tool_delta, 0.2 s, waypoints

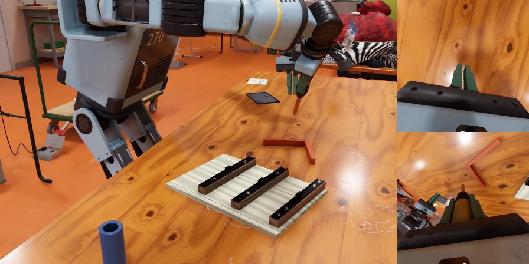R 279 264 1002, 2 82 57, -53 49 -69, 32. L 324 371 1312, -4 93 -37, -93 11 36, 6. Base. Camera 471, -1 37 93, 100 2 0

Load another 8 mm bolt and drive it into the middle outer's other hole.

R493547472490505490468 L455527489496492522502 B500500500
